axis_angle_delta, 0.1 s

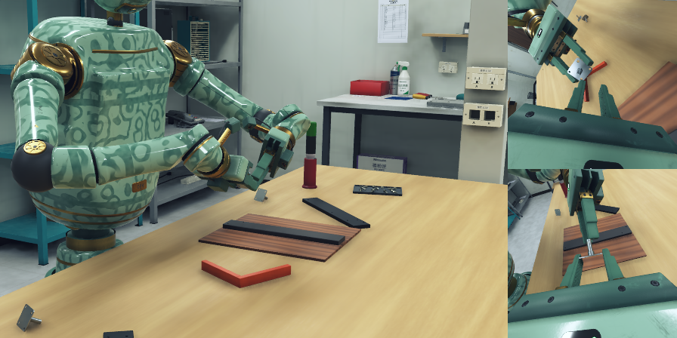R 478 -76 167, 3 87 -50, 100 -3 1, 37. L 480 -16 163, -2 -86 -52, -42 48 -77, 26. Base. Camera 1169 -1409 502, -44 88 -20, 89 45 2

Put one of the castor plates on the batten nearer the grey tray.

right position: 0.0 0.0 0.0; gripper: 2.7
left position: 0.0 -0.1 0.5; rotation: -0.04 -0.85 -0.52 23.7
